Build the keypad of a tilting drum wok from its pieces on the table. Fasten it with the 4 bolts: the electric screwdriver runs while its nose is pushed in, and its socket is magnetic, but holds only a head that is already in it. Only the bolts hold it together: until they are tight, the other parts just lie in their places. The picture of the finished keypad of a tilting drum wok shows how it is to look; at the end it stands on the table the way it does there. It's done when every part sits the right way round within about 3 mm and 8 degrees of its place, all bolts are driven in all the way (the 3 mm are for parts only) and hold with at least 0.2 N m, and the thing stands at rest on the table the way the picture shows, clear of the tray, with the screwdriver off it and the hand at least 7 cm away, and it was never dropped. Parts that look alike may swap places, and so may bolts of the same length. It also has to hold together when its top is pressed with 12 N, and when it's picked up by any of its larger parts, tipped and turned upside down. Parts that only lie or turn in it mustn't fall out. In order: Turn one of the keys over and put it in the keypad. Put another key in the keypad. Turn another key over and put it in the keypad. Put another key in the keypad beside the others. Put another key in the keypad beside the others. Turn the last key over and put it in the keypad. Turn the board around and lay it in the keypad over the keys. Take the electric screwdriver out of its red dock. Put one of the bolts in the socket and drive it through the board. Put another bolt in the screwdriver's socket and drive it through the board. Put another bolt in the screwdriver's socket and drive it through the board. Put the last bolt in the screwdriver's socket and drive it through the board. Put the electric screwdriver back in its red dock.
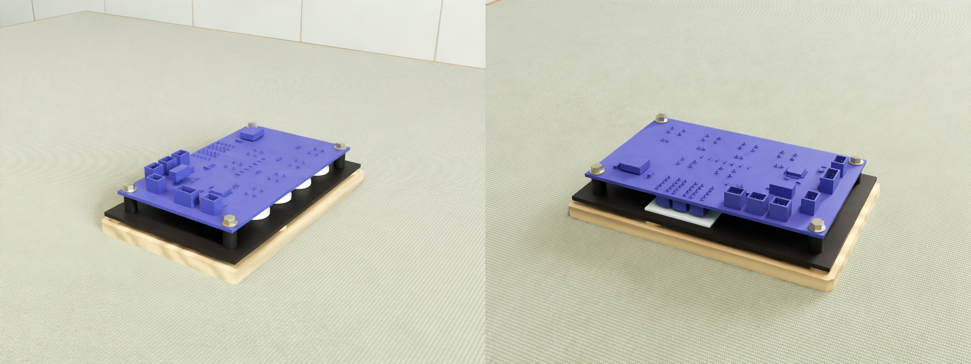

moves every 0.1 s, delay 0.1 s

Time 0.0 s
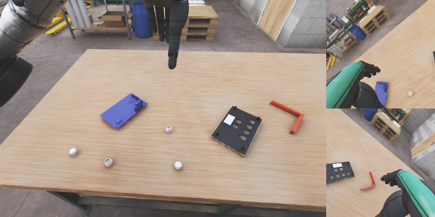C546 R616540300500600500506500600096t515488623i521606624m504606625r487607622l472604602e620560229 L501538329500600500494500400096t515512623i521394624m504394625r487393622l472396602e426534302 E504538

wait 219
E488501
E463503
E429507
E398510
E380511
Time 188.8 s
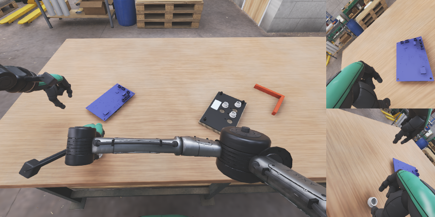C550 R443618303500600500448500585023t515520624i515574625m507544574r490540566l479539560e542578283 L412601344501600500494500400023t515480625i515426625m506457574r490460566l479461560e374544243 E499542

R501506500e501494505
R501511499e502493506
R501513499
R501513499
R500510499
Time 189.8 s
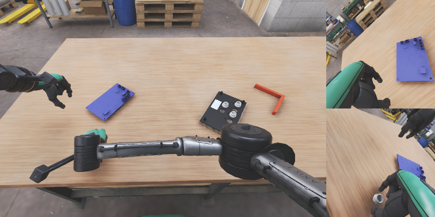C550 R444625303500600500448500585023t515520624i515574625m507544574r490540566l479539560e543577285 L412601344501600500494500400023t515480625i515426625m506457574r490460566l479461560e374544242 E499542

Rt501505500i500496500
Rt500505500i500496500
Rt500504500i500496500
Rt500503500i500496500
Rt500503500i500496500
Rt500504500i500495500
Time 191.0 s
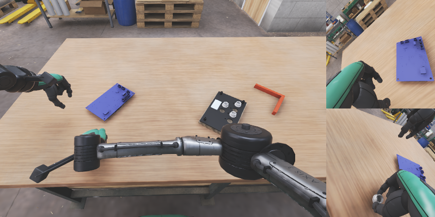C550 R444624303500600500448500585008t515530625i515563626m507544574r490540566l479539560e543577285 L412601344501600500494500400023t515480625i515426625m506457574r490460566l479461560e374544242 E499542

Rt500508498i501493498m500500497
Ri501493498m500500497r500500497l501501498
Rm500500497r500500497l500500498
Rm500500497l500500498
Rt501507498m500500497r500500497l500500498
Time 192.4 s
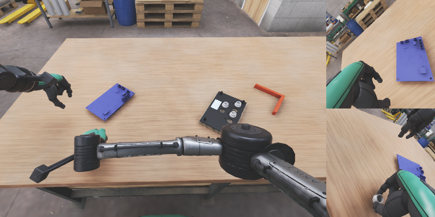C550 R444625303500600500448500585007t515531624i515562625m507544565r490542558l478542552e543577285 L412601344501600500494500400023t515480625i515426625m506457574r490460566l479461560e374544242 E499542

hold
hold
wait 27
Rt502508498
hold
hold
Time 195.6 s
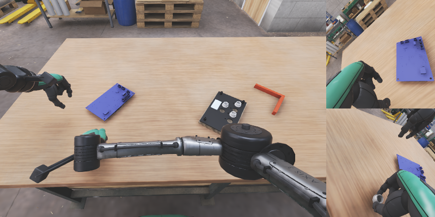C550 R444625303500600500448500585007t515531624i515562625m507544565r490542557l478542552e543577285 L412601344501600500494500400023t515480625i515426625m506457574r490460566l479461560e374544242 E499542

Rt501507498
Rt500507498
hold
hold
hold
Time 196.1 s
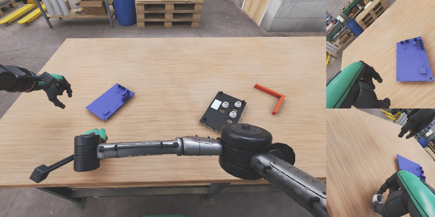C550 R444625303500600500448500585007t516531624i515562625m507544565r490542557l478542552e543577285 L412601344501600500494500400023t515480625i515426625m506457574r490460566l479461560e374544242 E499542

hold
hold
R500499500
R500498500
R500494501
R501489501
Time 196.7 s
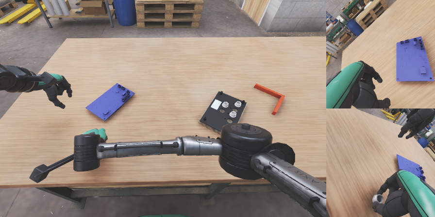C550 R444624303500600500448500585007t516531624i515562625m507544565r490542557l478542552e543577285 L412601344501600500494500400023t515480625i515426625m506457574r490460566l479461560e374544242 E499542

R504483501
R509478502500501500500
R520476506500502500500e516491508
R533478512500504500500
R544482516500505500500
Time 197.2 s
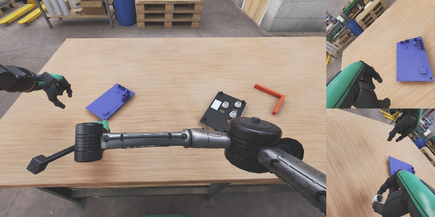C550 R450614305500600500450500586007t516531624i515562625m507544565r490542557l478542552e547574287 L412601344501600500494500400023t515480625i515426625m506457574r490460566l479461560e374544242 E499542

R549485518500505500500
R550488519499505499500e544493502
R549491519499505499500
R550494521500506499500
R552496522500506500500e545491491
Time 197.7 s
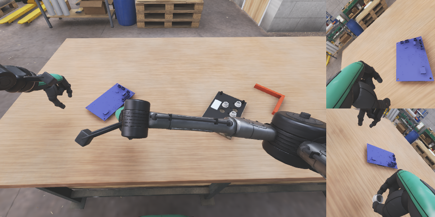C550 R475607315499600500458500591007t516531624i515562625m507544565r490542557l478542552e569571288 L412601344501600500493500400023t515480625i515426625m506457574r490460566l479461560e374544242 E499542

R553497522500506500500
R553495522500506499500
R552497519499505499500t500507498
R552498519499505500500
R552500519500506500500e537485480
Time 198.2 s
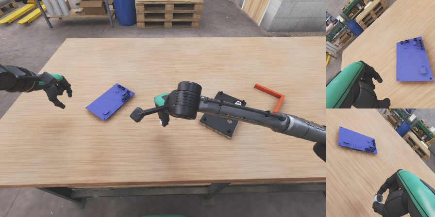C550 R503606326500600500468500595007t515531624i515562625m507544565r490542557l478542552e591566281 L412601344501600500494500400023t515480625i515426625m506457574r490460566l479461560e374544242 E499542

R553502521500506500500
R552503522500506499500
R551503522500506499500
R551503521500506500500
R551503519500505500500
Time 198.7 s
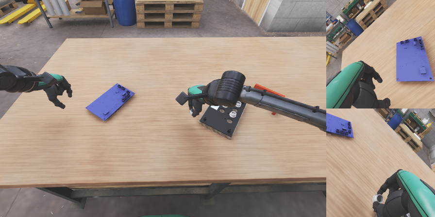C550 R530607337500600500478500598007t515531624i515562625m507544565r490542557l478542552e608560270 L412601344501600500494500400023t515480625i515426625m506457574r490460566l479461560e374544242 E499542

R551505519500505500500
R550506519500506500500e515486484
R548508518500506500500
R543510517501505500500
R532514513501503500500
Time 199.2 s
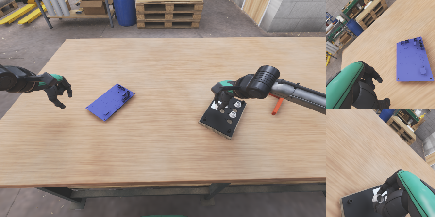C550 R556611347499600499488500599007t515531624i515562625m507544565r490542557l478542552e617553261 L412601344501600500494500400023t515480625i515426625m506457574r490460566l479461560e374544243 E499542

R520516509500502500500
R510514505
R503511503
R500507501
hold
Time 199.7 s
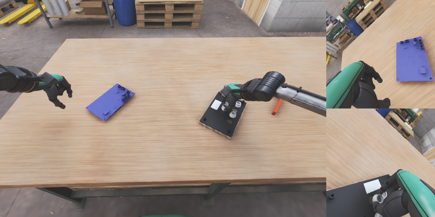C550 R564618351499600499490501600007t515531624i515562625m507544565r490542557l478542552e617554259 L412601344501600500494500400023t515480625i515426625m506457574r490460566l479461560e374544243 E499542

hold
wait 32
R499501500
R498502500
R497503500
R497504500
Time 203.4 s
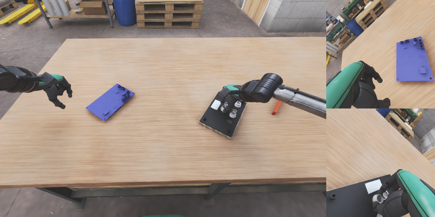C550 R563619351499600500490500600007t515531624i515562625m507544565r490542557l478542552e617555260 L412601344501600500494500400023t515480625i515426625m506457574r490460566l479461560e374544243 E499542

R499505500
R500504500
R500504500
R499504499
R499503499
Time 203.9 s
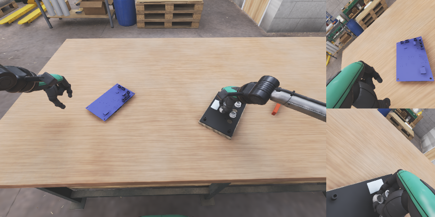C550 R562621351499600500490500600007t515531624i515562625m507544565r490542557l478542552e616556260 L412601344501600500494500400023t515480625i515426625m506457574r490460566l479461560e374544243 E499542

hold
hold
hold
hold
hold
hold
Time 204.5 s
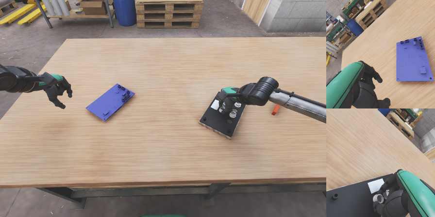C550 R562622351499600500490500600007t515531624i515562625m507544565r490542557l478542552e616556260 L412601344501600500494500400023t515480625i515426625m506457574r490460566l479461560e374544243 E499542

hold
hold
hold
hold
Rt501507498
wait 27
Rt502507498
hold
hold
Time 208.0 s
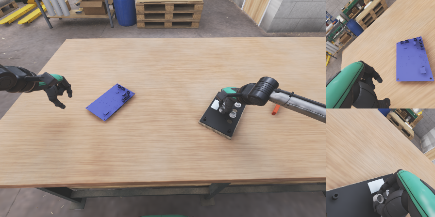C550 R562622351499600500490500600006t515531624i515562625m507544565r490542557l478542552e616556260 L412601344501600500494500400023t515480625i515426625m506457574r490460566l479461560e374544243 E499542

hold
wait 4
Rt500506498
hold
hold
Rt501507499
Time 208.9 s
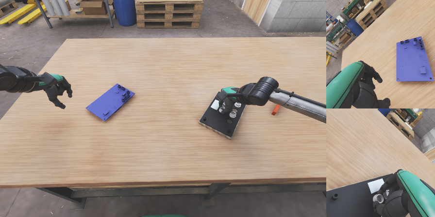C550 R562622351499600500490500600007t515531624i515562625m507544565r490542557l478542552e616556260 L412601344501600500494500400023t515480625i515426625m506457574r490460566l479461560e374544243 E499542

hold
hold
Rt501506499i501494499
Rt500502499i500498499
Rt500499500i500501500
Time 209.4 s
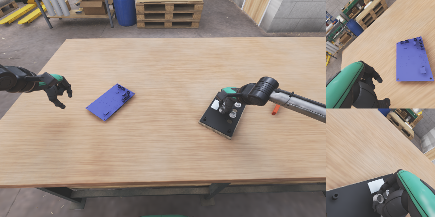C550 R562622351499600500490500600007t515531624i515562626m507544565r490542557l478542552e616556260 L412601344501600500494500400023t515480625i515426625m506457574r490460566l479461560e374544243 E499542

Rt500499500
Rt500498500i500502500
hold
hold
Ri500501500m500500502r500500502l500499502
